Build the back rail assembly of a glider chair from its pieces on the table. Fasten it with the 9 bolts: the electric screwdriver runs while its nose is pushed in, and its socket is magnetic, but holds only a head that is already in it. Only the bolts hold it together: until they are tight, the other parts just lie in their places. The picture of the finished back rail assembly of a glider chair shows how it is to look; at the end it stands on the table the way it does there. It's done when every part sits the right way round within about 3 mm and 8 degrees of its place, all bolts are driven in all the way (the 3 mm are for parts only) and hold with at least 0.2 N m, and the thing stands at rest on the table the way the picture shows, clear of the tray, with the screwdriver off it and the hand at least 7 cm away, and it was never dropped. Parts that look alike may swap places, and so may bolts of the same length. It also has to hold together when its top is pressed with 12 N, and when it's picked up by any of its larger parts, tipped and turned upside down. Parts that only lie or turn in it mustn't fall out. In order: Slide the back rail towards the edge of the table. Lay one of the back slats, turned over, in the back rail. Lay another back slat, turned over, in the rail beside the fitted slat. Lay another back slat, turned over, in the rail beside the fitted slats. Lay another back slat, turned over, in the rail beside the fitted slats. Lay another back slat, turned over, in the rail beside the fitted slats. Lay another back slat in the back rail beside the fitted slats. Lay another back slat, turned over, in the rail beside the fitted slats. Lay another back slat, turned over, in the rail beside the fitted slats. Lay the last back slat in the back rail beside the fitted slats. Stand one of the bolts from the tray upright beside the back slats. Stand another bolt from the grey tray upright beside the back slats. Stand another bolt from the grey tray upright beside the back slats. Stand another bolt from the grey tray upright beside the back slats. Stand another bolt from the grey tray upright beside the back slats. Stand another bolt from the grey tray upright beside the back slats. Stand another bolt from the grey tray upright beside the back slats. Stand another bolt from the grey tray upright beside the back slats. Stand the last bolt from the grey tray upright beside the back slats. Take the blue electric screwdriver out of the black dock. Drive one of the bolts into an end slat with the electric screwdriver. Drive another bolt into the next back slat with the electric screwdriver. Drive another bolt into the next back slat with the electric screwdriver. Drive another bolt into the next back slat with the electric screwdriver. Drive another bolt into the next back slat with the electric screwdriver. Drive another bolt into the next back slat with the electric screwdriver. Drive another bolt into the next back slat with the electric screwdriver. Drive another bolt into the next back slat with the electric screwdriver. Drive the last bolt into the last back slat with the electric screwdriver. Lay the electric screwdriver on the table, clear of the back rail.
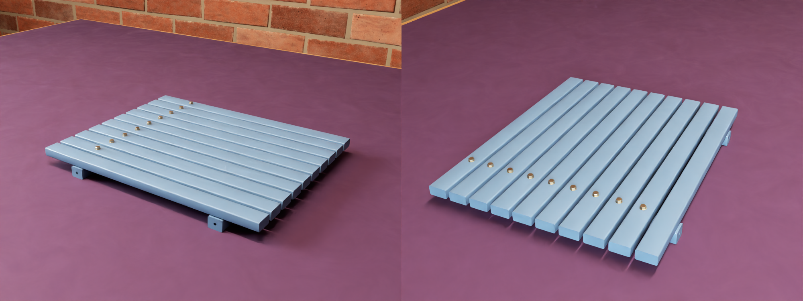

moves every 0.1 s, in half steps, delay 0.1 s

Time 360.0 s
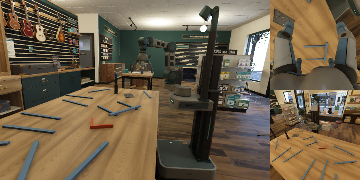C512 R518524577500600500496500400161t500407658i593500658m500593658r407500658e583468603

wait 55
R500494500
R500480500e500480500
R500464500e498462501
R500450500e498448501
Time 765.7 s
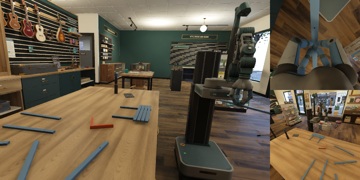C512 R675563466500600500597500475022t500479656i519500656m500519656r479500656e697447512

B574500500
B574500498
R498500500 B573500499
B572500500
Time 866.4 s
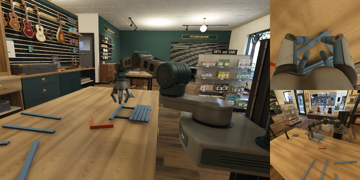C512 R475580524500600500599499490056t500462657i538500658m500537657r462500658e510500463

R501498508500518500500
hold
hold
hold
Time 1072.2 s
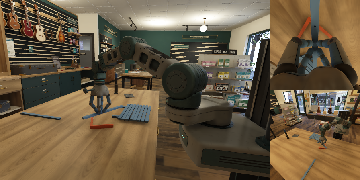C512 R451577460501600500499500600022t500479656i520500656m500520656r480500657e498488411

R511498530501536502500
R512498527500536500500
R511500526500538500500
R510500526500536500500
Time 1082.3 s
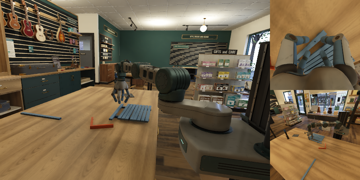C512 R475580525500600500599500483057t500462657i538500657m500538657r463500658e510515462

hold
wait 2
Rr499500500
Rt500492503i513500503m500508503r488500503
Rt500478504i543500503m500526505r462500504
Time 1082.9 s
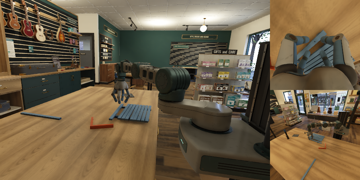C512 R475580525500600500599500483057t500462658i538500657m500538657r462500658e510515462

Rt500458503i562500495m500541503r431500491
Rt500458498i564500484m500542498r436500484
Rt500472496i543500482m500532495r451500478
Rt500485496i527500483m500519496r477500486
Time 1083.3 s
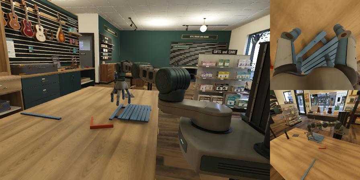C512 R475580525500600500598500483152t500414659i610500649m500584660r389500648e510515462

Rt500493498r487500490
Ri508500493
hold
Ri502500498
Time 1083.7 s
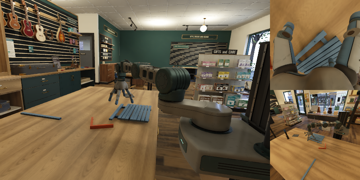C512 R475580525500600500598500483161t500407658i623500639m500594658r377500639e510515462

Rt500511500m500489500
Rt500512500m500488500
Rt500511499m500489499
Rt500511499m500490499
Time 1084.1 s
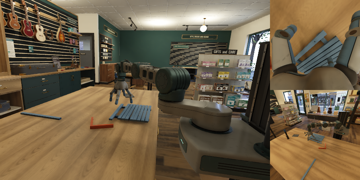C512 R475580525500600500598500483144t500419658i624500638m500582658r376500638e510515462

Rt500512500m500489500
Rt500513500m500488500
Rt500513500m500488500
Rt500512500m500489500
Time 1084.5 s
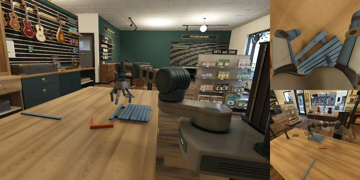C512 R475580525500600500598500483115t500435657i624500638m500569658r376500638e510515462

Rt500512500m500488500
Rt500512500m500488500
Rt500512500m500488500
Rt500512500m500488500
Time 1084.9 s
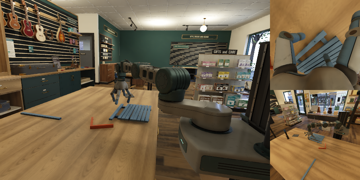C512 R475580525500600500598500483086t500450657i624500638m500555658r376500638e510515462

Rt500512500m500488500
Rt500512500m500488500
Rt500512500m500487500
Rt500511500m500487500
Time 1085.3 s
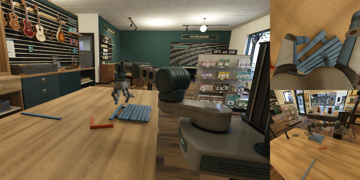C512 R475580525500600500598500483056t500466658i624500638m500540658r376500638e510515462

Rt500505500m500487500
Rt500502499m500496499
Rt500509497i498500502m500488495r503500503
Rt500515494i495500504m500481491r507500506
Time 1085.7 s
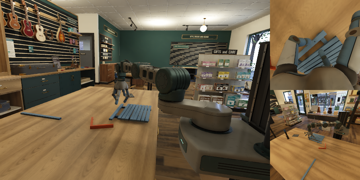C512 R475580525500600500598500483037t500473656i623500638m500529656r377500639e510515462

Rt500514494i493500506m500480491
Rt500506498i493500505m500489496r507500505
Rt500488505i504500497m500512507r494500495
R500502500
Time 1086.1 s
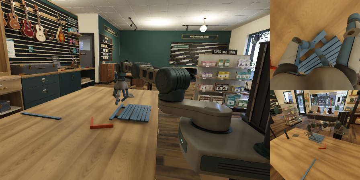C512 R475580525500600500598500483013t500483653i618500643m500514651r383500644e510515462

R500504500t500490504
R500506500i502500498m500506502
R500510500i501500499
R500518500
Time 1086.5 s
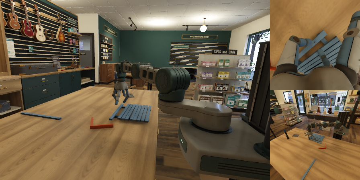C512 R475581525500600499598500483035t500473657i624500638m500527657r376500638e510515462

R500526500
R500532500
R498532501
R498526501
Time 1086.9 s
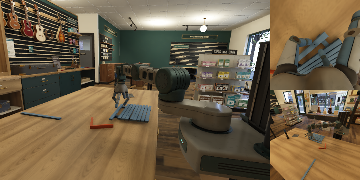C512 R475588525500600499598500483036t500473657i624500638m500528657r376500638e509518463

R500518500
R500512500
R500506500
R500502500
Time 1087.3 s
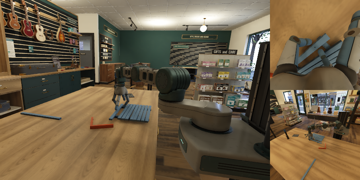C512 R475590526500600499599500483036t500473657i624500638m500528657r376500638e509519463

hold
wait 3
Rt500504500m500496500
R500502500t500505500m500495500
Rt500505500
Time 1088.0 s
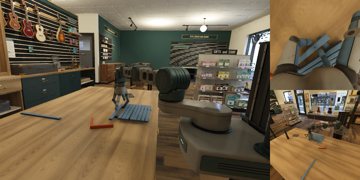C512 R475590525500600500598500483032t500475657i624500638m500526657r376500638e509519463

R502502499t500505500m500495500
Rt500505500m500495500
Rt500505500m500495500
Rt500505500m500495500
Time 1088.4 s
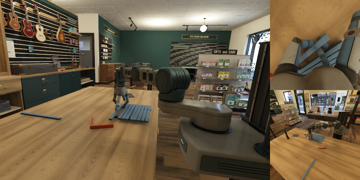C512 R475591525500600500598500483020t500481658i624500638m500520657r376500638e509519463

Rt500501499m500498499
Rt500502498i496500504m500495497r502500502
Ri494500505r504500504
Rt500505499i494500505m500494498r505500505
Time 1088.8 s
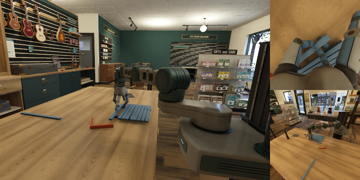C512 R475591525500600499598500483018t500482657i622500640m500519657r377500639e509519463

Rt500505499i495500504
Ri494500504r503500503
Ri494500504
hold
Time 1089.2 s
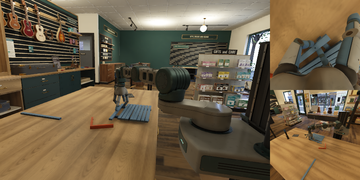C512 R475591525500600500598500483018t500483658i615500645m500519658r382500643e509519463

Ri498500502
hold
hold
hold
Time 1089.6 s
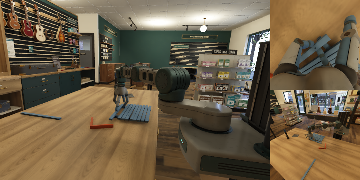C512 R475591525500600500598500483018t500483658i612500648m500519658r382500644e509519463

R500498500
R500494500i501500499
R500488500
R500482500
R499474498i499500501
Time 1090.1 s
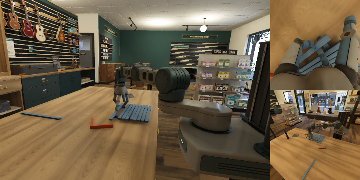C512 R475589525500600500598500483018t500483658i613500647m500519658r382500644e509518462

R499462494e496488491
R499448487
R496440480i501500499
R498438475i502500498e493452475
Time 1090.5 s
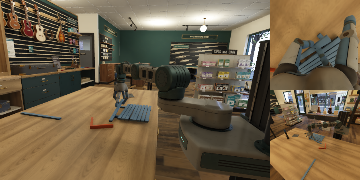C512 R475580524500600500599500483018t500483658i612500648m500519658r382500644e509514460

R496432471m500493497e494440472
R495434469i499500501e498434470
R495440465
R495436463e499448468
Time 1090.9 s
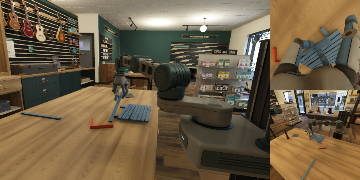C512 R474567517500600500599500483018t500483658i613500647m500519658r382500644e508501453

R491438460i501500499e499442468
R492444458i502500498
R490450454
R490452448i499500501e498452457
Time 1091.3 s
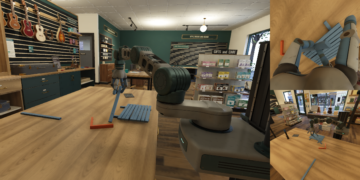C512 R472554509500600500598500483018t500483658i613500647m500519658r382500644e508490445

R491454445
R493456444
R491462441i501500499
R488464439i503500498
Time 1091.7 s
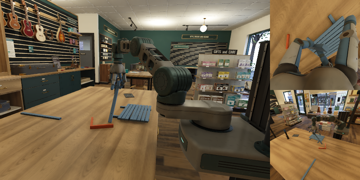C512 R470544497500600500598500483017t500483658i612500648m500519658r382500644e508481434

R488468438i502500498
R489472435
R490476432
R490480434i497500502
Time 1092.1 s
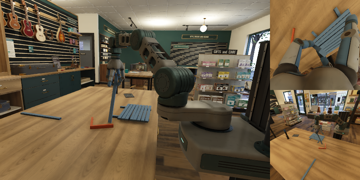C512 R468537484500600500598500483017t500483658i614500646m500519658r382500644e509474422

R491482436
R490486439
R488492444
R489496450
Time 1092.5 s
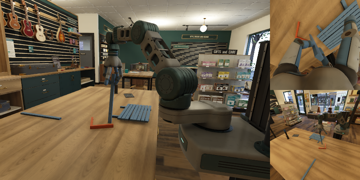C512 R466534470500600500599500483017t500483658i612500648m500519658r382500644e510470412

R490498452
R492496453
R492490458
R493486470e504500479
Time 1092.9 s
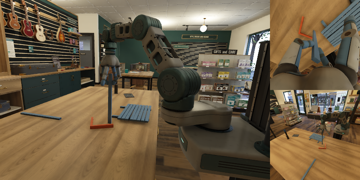C512 R464533460500600500598500483017t500483658i611500648m500519658r382500644e511467404

R497486484
R499488494500492500500
R500494500500476500500
R500500500500456500500
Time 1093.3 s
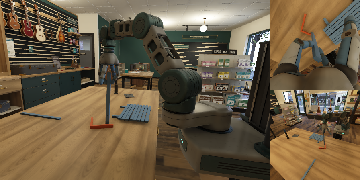C512 R463530456500600500599500487017t500483658i611500648m500519658r382500644e511467403

R501500502500434500500
R501500502500418500500
R501500502500408500500
R500500500500402500500
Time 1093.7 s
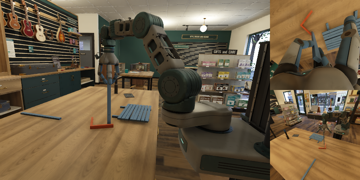C512 R463530457500600500593500538017t500483658i611500648m500519658r382500644e511467403

R500500500500400500500
R500500500500398500500
R500500500500398500500
R500500500500418500500
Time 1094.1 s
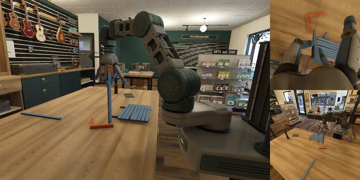C512 R463531457500600500542500591017t500483658i611500648m500519658r382500644e512466403

R500500500500458500500
hold
hold
R500498500
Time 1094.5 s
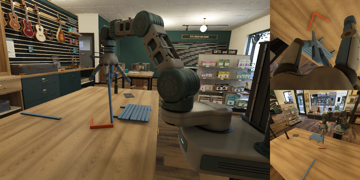C512 R463531457500600500514500599017t500483658i611500648m500519658r382500644e512466404

hold
hold
R500500500500478500500
R500500500500436500500
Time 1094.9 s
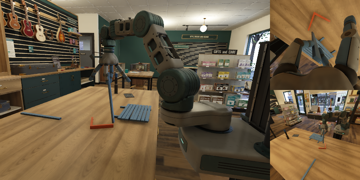C512 R463531457500600500513500599017t500483658i611500648m500519658r382500644e512466404

R500498500500408500500
R500498500500400500500
R500498500500402500500
R500498500502404499500
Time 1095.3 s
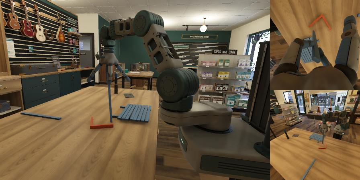C512 R463530457500600500450500586017t500483658i611500648m500519658r382500644e512465404

R500500500502410499500
R500500500499418498500
R500500500499432498500
R500500500500446500500
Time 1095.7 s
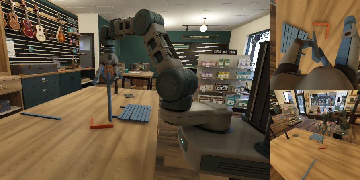C512 R463530457500600500408500539017t500483658i611500648m500519658r382500644e512464404

R499500498500464500500
R499504498500484500500
R500510500
R502514505
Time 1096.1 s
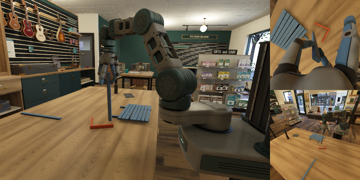C512 R463531457500600500402500518017t500483658i611500648m500519658r382500644e512464404

R504514520
R505510537
R507506550e493518534
R510508557500500500500
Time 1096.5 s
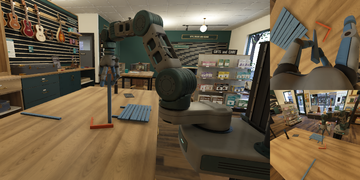C512 R464533462500600500402500518017t500483658i611500648m500519658r382500644e511466409

R511510563
R510512568
R511518569
R513522569
